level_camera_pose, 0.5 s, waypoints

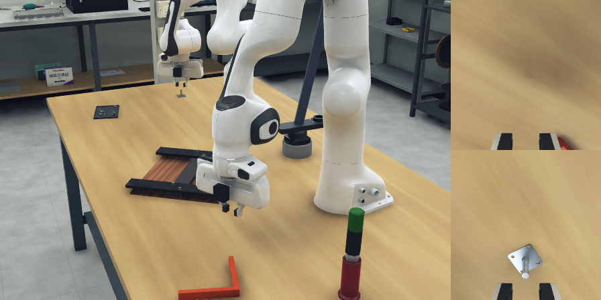R -204 733 2497, 0 100 0, 97 0 -24, 26. L 6 704 1294, 0 100 1, 80 0 -60, 26. Camera 789, 0 39 92, 100 1 0
R449683874500600500597500476026 L502676573500600501580500440026

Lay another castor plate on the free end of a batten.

L508676543501600500591499459026
